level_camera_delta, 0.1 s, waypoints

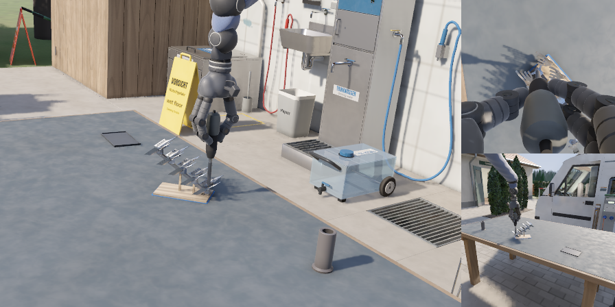R -9 474 1532, -2 100 -2, -84 -3 -54, 19, tips 0 -21 176, 15 21 178, -15 20 178. Base. Camera 657, 3 32 95, 100 -8 0

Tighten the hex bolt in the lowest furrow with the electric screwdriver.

R501506499500500500485t500520492i500483494m500483493 B500500500
